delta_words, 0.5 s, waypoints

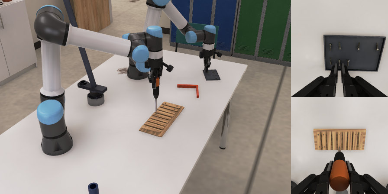R 40 797 1453, 2 100 0, -47 1 -88, 33. L 403 976 1976, 0 100 0, 4 0 -100, 8. Camera 1013, -1 52 85, 100 2 0

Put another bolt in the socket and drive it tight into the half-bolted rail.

R up 1 tipaway 0 close 18 L down 8 away 2 tipaway 0 open 1
